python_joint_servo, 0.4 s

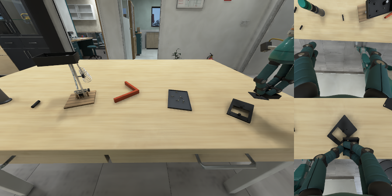R joints 77 81 -76 98 91 -74 121, 467 -375 110, -1 -2 -100, 7 -100 2, 0, tips 0 -7 145, 12 7 146, -12 6 146. L joints 103 98 -72 89 -73 105 -74, 424 475 371, 0 0 -100, 0 -100 0, 126, tips 0 75 145, 12 -74 147, -12 -74 147. Torso joints 465. Base. Head 0 35. Camera 195 0 270, 82 0 -57, 0 -100 0
right.servo_j([1.351, 1.410, -1.318, 1.715, 1.593, -1.300, 2.110])
right.gripper.move(0.000)
right.move_thumb(0.000, -0.007, 0.145)
right.move_index(0.012, 0.007, 0.146)
right.move_middle(-0.012, 0.006, 0.146)
left.servo_j([1.801, 1.718, -1.252, 1.550, -1.279, 1.835, -1.284])
left.gripper.move(0.126)
left.move_thumb(0.000, 0.075, 0.145)
left.move_index(0.012, -0.074, 0.147)
left.move_middle(-0.012, -0.074, 0.147)
torso.move(0.465)
base.move(0.000, 0.000, 0.000)
head.move(0.001, 0.613)

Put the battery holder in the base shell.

right.servo_j([1.478, 1.264, -1.307, 1.776, 1.597, -1.412, 2.279])
right.move_thumb(0.000, 0.001, 0.142)
right.move_index(0.012, 0.001, 0.143)
right.move_middle(-0.012, -0.001, 0.144)
left.servo_j([1.800, 1.718, -1.252, 1.550, -1.278, 1.833, -1.284])
